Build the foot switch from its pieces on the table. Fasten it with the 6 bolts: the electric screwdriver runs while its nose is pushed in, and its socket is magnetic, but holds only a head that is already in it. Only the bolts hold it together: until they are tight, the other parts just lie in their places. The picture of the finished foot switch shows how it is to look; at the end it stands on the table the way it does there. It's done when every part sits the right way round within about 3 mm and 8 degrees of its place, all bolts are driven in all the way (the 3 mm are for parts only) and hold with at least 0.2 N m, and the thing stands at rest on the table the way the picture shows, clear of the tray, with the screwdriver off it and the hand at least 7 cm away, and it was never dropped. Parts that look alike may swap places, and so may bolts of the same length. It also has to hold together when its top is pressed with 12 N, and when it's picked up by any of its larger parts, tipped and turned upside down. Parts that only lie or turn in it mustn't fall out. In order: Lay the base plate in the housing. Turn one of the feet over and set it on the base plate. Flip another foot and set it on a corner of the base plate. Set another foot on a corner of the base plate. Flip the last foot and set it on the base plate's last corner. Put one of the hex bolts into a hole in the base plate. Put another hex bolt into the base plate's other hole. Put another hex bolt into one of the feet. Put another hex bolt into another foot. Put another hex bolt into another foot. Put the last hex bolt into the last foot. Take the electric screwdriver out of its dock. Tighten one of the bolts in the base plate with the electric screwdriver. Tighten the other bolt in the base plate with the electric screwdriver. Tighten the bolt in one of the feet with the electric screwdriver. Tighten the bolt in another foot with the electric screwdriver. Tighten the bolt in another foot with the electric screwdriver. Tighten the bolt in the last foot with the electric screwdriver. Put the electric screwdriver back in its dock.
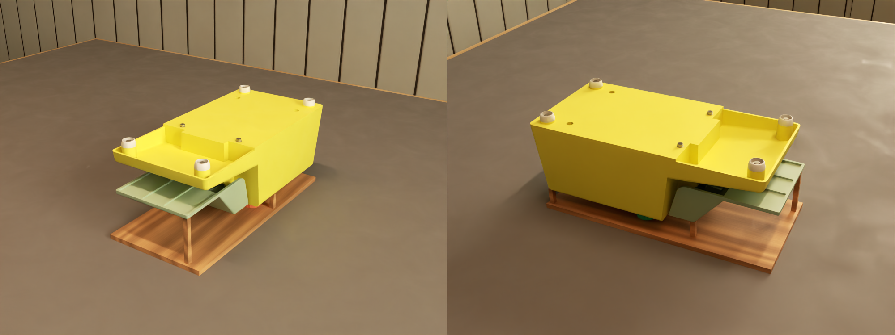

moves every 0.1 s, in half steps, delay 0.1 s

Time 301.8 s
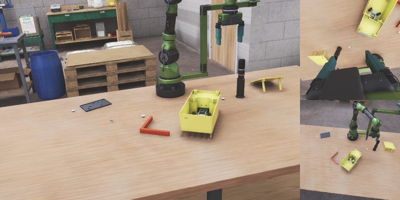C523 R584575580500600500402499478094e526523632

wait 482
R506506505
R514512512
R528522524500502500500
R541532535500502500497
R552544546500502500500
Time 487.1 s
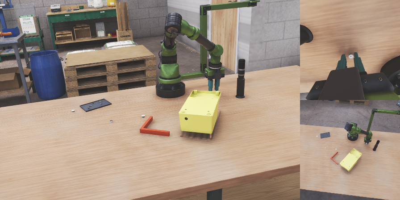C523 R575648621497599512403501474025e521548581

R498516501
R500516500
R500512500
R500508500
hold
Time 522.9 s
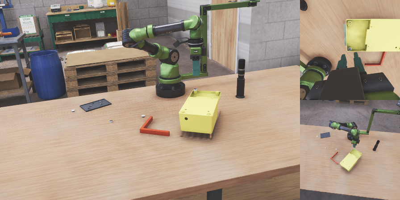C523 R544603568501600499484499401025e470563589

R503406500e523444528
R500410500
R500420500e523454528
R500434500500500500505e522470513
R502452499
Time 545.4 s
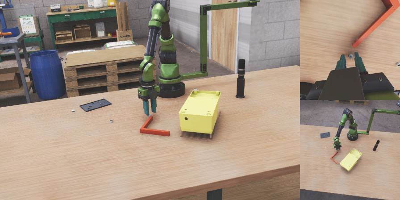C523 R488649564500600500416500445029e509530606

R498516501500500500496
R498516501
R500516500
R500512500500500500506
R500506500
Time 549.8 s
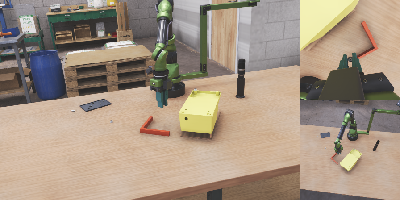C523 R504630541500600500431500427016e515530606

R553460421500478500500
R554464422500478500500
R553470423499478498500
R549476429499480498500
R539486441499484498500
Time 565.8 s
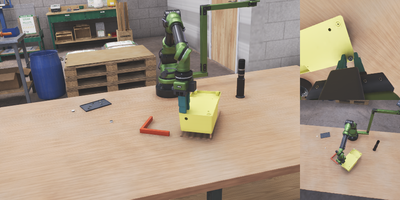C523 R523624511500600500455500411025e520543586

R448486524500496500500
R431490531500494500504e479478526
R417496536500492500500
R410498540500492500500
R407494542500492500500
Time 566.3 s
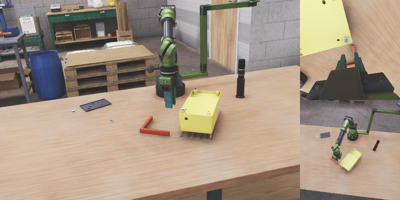C523 R508620518500600500458500409029e515538592

R409490545502492499500
R412486546500492500500
R413490547501492502500
R411500548501492502503
R414512549500492500500
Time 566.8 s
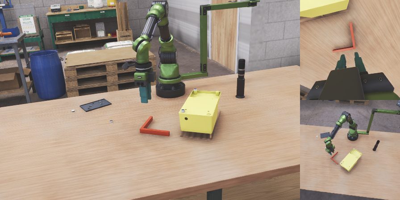C523 R483618530500600500466500406029e506533600

R417526549500492500500
R421540548500492500500
R426550548501492502503
R429556548501494502497
R430558547500494500500
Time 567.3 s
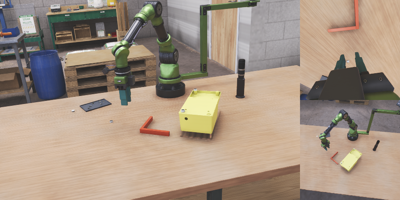C523 R461626544500600500473500404032e498534603

R438560544500494500500
R446562538500494500507
R457558529
R470550520500498500500
R484538512
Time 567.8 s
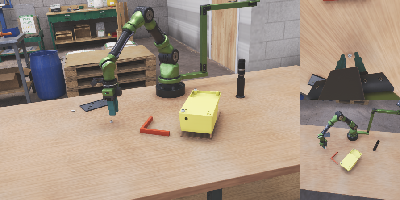C523 R445643555501600500478500402029e487539601

R492524506500498503500
R498514501
R500506500500500500500
hold
hold
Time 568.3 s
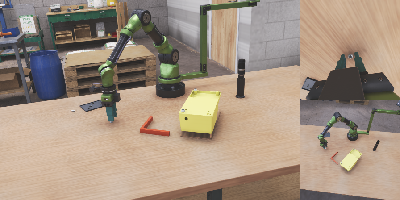C523 R443649557500600500479500402029e484542599

hold
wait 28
R500504500
R500508500500500500503
R500512500
R500516500500500500497
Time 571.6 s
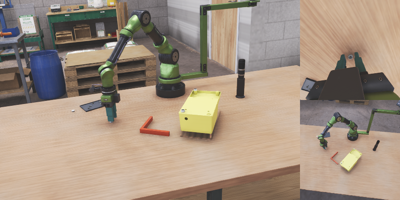C523 R443650556500600500479500402029e484542599

R500518500
R500516500
R500510500
R500506500
hold
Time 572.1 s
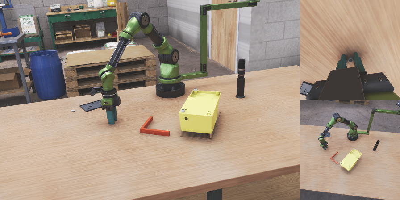C523 R443654556500600500479500402026e483544597

R498502501500500500497
hold
R500502500500500500497
hold
R500502500500500500497
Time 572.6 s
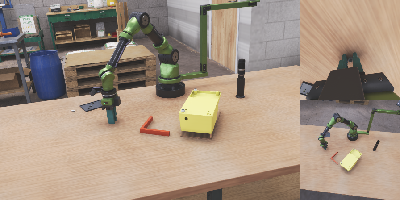C523 R443654556500600500479500402020e483544598

hold
R500502500500500500497
hold
hold
hold
R500502500500500500497
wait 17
R500498500
R500490500
R506474495
R514460489
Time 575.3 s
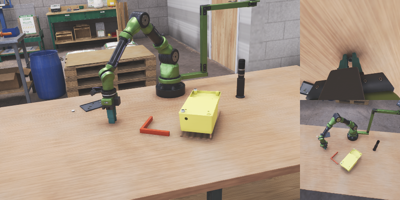C523 R443653556500600500479500402016e483543598

R526446478
R537436470500502500500
R550430463
R556428458500502500500
R561428455
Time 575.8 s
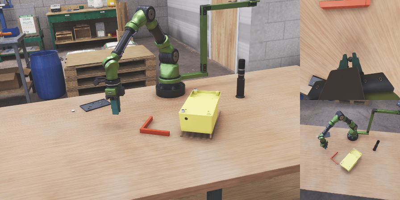C523 R451638550500600500478500402016e491537601

R560428453500502500500
R561432452
R566436451502502499500
R573446451
R580458450500502500500
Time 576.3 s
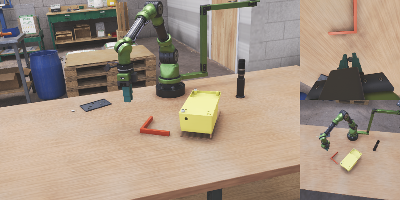C523 R468619537499600500476500403016e501533602

R585470450
R586482448500502500500
R590494450
R593504451499502498500
R595512454499502498500
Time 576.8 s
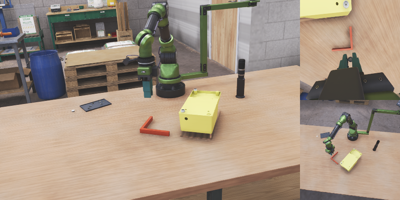C523 R491611523499600500475500403016e508535597

R596516458500502500500
R596514461500502500500
R598512464499504498500
R601510468
R601506468500502500500
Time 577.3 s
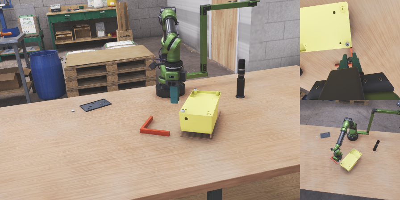C523 R517615512500600500472500404016e517541588

R597506470
R593508471500502500500
R577510476
R558512481
R539512489
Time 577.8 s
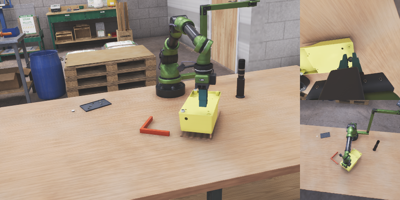C523 R543617504499600501470500404016e528550580

R521512494
hold
R502502499499500498500
hold
hold
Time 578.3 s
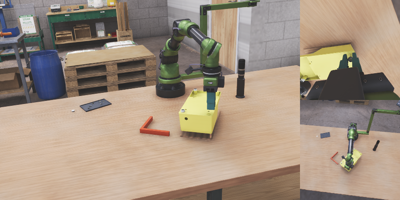C523 R548619503500600500470500404016e530553578

hold
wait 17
R500502500
R500506500
R499512498
R499518498
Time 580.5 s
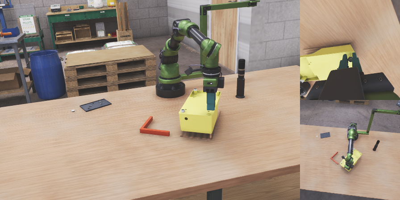C523 R548620503500600500470500404016e530553578

R500520500
R500520500
R500516500
R500510500
R500506500
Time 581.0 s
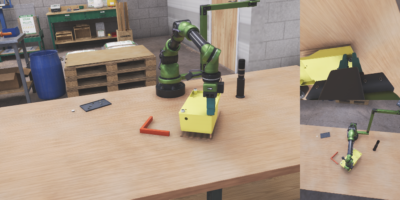C523 R548625502500600500470500404016e530554577

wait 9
R500502500500500500509
hold
hold
hold
hold
hold
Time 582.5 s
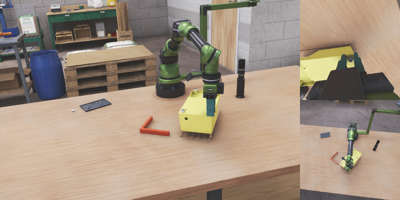C523 R548625502500600500470500404025e530555577

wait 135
R500498500
R500494500
R497488500
R487482500500504500500
R476478501500508500500
R454478505498514501500e490480513
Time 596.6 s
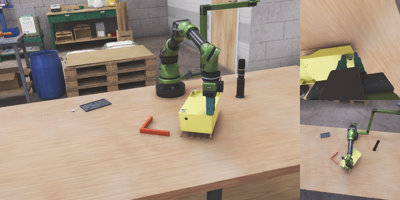C523 R547623502500600500469500405025e530554578

R434480509498518501500
R418484511500524500500
R404488512500528500500
R397490512498530501500
R396492510498530501500
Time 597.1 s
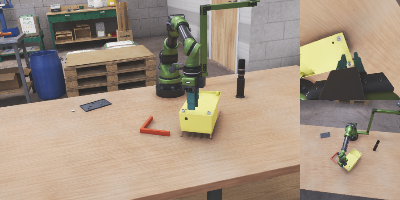C523 R528618505499600499452499412025e523548582

R397492512498530501500
R400490512498530501500
R399490515500530503500
R399490518498530501504
R399490522498528501500
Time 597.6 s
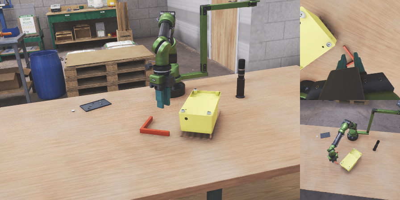C523 R500616508498600498429497430025e514544585

R400490527498528501500
R402490533498530501500
R406488538497530500500
R407486539497528500500
R407488542498528501500
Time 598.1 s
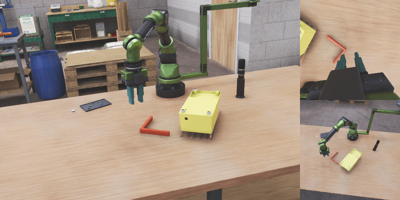C523 R473613516497600496412495452029e505542589

R409490545498530501500
R411494548498530501503
R412500553497530500500
R415506556497528500500
R418510561497528500500
